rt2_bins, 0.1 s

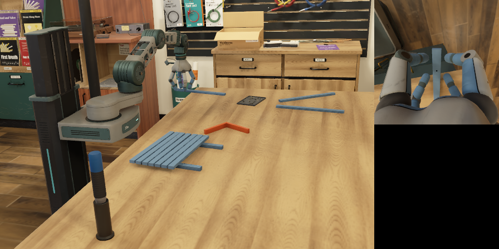R 209 667 784, 0 0 -100, 85 53 0, 58, tips 0 -39 158, 38 0 158, 0 38 158, -38 0 158. Base. Camera 994 -1667 1400, -30 90 -32, 95 30 -5

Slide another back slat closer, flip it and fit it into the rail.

0 125 129 126 128 128 128 164 128 128 128 128 128 128 128 128 128 128 128 128 128 128 128
